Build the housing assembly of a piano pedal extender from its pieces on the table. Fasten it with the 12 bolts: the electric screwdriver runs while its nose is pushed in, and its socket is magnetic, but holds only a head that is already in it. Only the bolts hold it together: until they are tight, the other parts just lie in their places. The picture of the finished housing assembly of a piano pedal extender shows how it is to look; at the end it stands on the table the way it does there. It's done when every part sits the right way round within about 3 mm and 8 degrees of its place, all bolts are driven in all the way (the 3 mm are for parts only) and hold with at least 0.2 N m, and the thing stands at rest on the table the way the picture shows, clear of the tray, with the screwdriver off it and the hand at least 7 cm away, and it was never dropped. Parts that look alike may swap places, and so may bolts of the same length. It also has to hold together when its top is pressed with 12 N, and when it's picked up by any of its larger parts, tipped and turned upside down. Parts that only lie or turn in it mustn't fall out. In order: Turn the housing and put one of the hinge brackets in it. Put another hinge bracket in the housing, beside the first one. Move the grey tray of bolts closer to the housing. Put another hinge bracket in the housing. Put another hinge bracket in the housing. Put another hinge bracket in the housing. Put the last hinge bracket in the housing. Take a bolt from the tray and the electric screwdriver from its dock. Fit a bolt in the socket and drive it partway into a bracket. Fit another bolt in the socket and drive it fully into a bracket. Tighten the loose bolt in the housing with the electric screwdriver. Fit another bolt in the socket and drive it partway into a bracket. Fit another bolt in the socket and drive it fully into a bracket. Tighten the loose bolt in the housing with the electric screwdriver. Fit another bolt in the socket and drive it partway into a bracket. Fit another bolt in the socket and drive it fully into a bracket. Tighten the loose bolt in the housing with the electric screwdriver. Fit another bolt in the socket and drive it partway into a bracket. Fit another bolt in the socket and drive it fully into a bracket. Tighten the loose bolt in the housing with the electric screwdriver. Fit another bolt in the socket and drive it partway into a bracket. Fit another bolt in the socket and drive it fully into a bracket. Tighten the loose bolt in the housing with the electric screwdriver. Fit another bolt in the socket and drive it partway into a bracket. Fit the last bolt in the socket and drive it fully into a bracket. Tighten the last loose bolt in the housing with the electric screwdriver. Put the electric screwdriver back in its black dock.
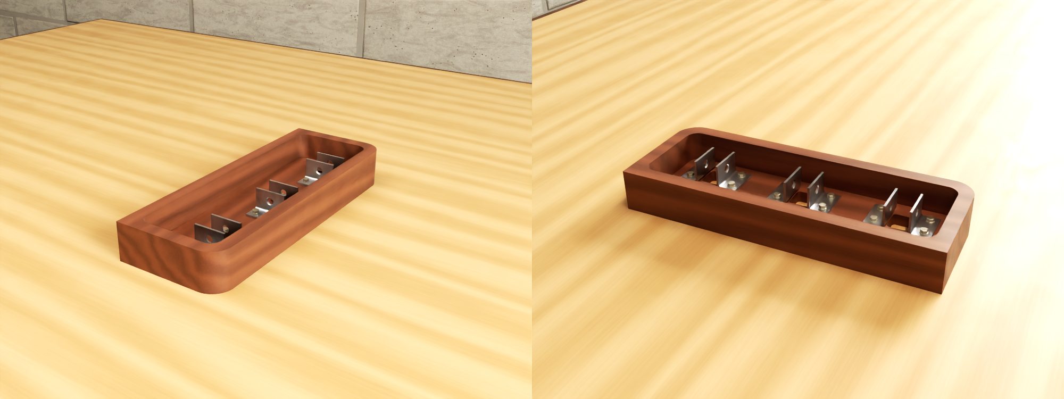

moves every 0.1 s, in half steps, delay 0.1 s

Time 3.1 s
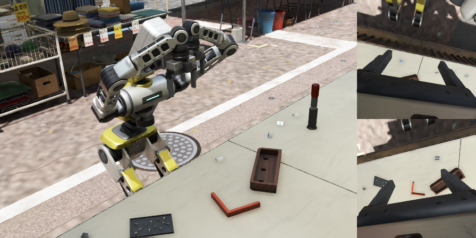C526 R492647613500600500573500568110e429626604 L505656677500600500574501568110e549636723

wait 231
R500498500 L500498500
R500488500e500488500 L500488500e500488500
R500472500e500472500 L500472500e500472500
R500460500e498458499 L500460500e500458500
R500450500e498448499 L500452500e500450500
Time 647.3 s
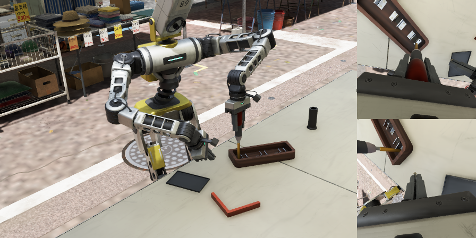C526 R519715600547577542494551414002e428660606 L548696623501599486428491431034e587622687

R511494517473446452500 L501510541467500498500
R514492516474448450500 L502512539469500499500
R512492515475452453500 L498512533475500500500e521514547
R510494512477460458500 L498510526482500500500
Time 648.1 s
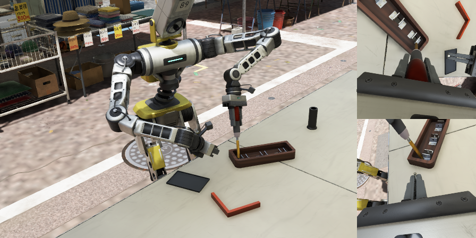C526 R523712606558561554568500426002e427670609 L547699636502587450428466439034e597626708

L501496507
hold
hold
hold
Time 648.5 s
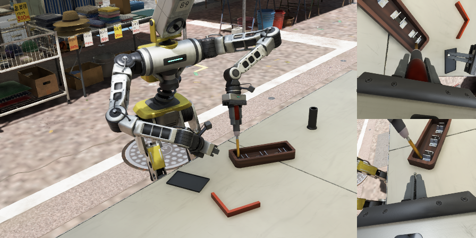C526 R523712606559561553568499426002e427670609 L548699637501586450428466439034e598626709

hold
hold
hold
L499498502
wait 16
L500496500
L499492502
L499482502
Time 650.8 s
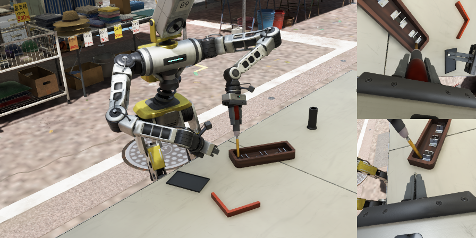C526 R523712606559561553568499426002e427670609 L547699638501586450428466439034e598626709

L499468502499502502500
L494454495502504505500e497470510
L484442483509506509500
L476436465513510514500
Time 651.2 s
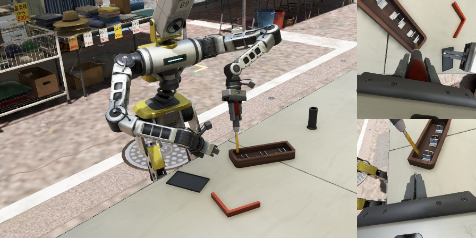C526 R523712606559561553568499426002e427670609 L547693637499587450428465440034e598622711

L469436447515514519500
L465438437515516524500
L465452438515516524500
L468470449514514521500
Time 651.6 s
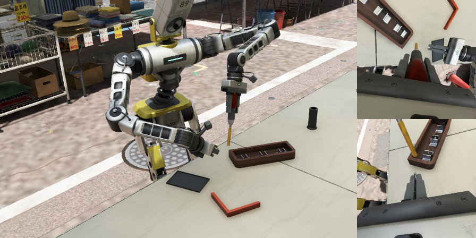C526 R523712606559561553568499426002e427670609 L541679627483591462427462443034e594616704

L475486462509510514500
L483498477505504507500
L491504491
L499502497499500502500
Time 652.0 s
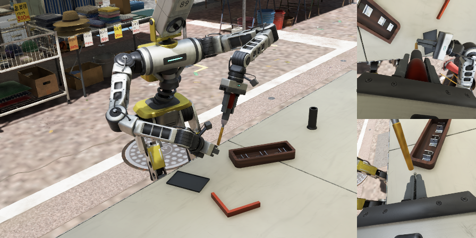C526 R523712606559561553568499426002e427670609 L535675618470591471427459445034e590618695

hold
L500500500
hold
hold
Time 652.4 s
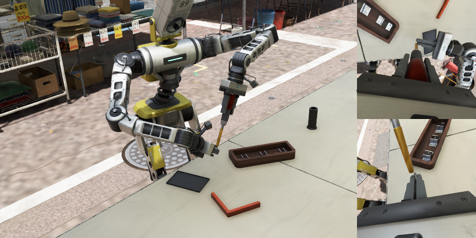C526 R523712606559561553568499426002e427670609 L535676618469591471428458445034e590618694

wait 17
L501500498
L505502494
L506504492
R500498500
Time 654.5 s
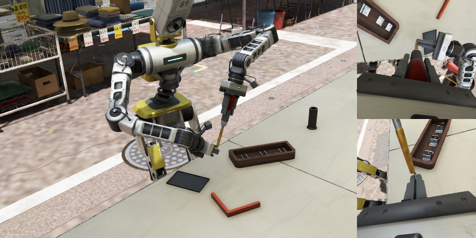C526 R523712606559561553568499426002e427670609 L535677617469591471428458445034e590619694

L498502499
L496504498
L498506499
hold
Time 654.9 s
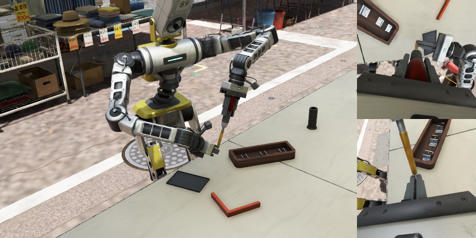C526 R523712606559561553568499426002e427670609 L535678616469591471428458445034e590619693

R501496503501498498500 L500502500
hold
R502496501
hold
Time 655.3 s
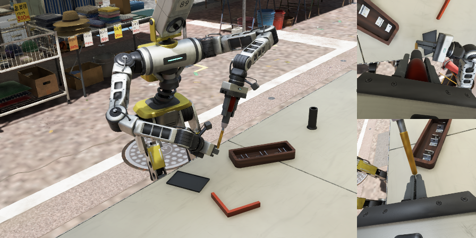C526 R523712606558561554568499427002e427670609 L535678616469590471428458445034e590620693

hold
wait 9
L498502499496510495500
L498502499493520492500
L498502499497506496500
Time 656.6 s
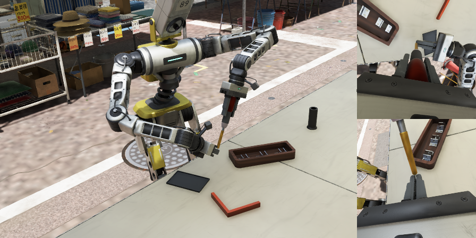C526 R523712606558561554568499427002e427670609 L535678616469591471426458448034e590620693

L500502500504484505500
L500502500509472509500
L500500500511470510500
L500500500508480506500
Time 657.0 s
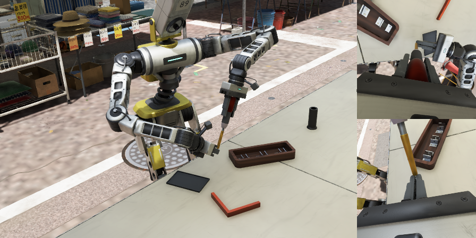C526 R523712606558561554568499427002e427670609 L535678616469590470430458442034e590620693

hold
hold
hold
hold
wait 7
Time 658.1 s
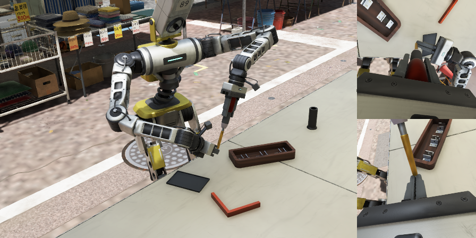C526 R523712606558561554568499427002e427670609 L535678616469591471437458435034e590619693

hold
hold
R500500500500500500514
R500500500500500500512
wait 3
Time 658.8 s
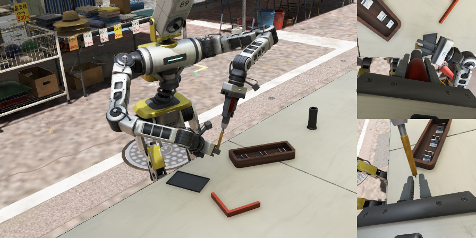C526 R523712606558561554568499427014e427670609 L535678616469591471437458435034e589619693

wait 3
R498500499 L502496501
R495496497 L504492502
R490490493 L505488503501500498500
R483482484 L510488503505500494500
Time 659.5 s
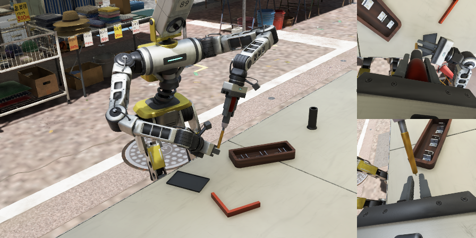C526 R523712605558561554568499427014e427669609 L536677616470591471437458435034e590619693

R473476474500500500540 L518492500510500489500
R461470462500500500540 L530504495516500482500e478480477
R452464454500500500538 L539518491523500474500
R446464452 L541530487525500470500
